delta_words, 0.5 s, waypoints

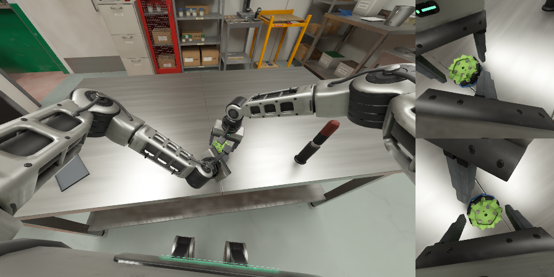R 61 481 363, -17 99 4, -95 -17 24, 88. L 74 491 307, 47 60 64, 52 40 -75, 0. Base. Head 5 50. Camera 520, 0 77 64, 100 0 0

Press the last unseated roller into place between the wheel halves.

R right 0 close 1 L down 5 away 8
